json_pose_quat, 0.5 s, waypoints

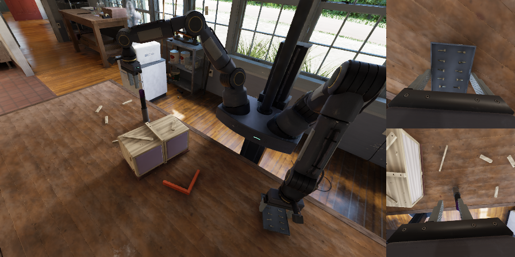R 452 -561 293, 0 0 -100, 0 -100 0, 36. L 435 281 37, 0 0 -100, 46 -89 0, 96. Base. Camera 900 205 725, -59 -47 -65, -65 76 5
{"right": {"position": [0.452, -0.561, 0.293], "rotation": [0.001, -1.000, 0.000, 0.002], "gripper": 0.036}, "left": {"position": [0.435, 0.281, 0.037], "rotation": [0.000, 0.972, 0.237, 0.002], "gripper": 0.096}, "base": [0.000, 0.000, 0.000]}

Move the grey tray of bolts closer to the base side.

{"right": {"position": [0.452, -0.562, 0.292], "rotation": [0.000, -1.000, -0.004, 0.002]}, "left": {"position": [0.415, 0.213, 0.062], "rotation": [0.003, 1.000, -0.017, 0.001], "gripper": 0.086}}
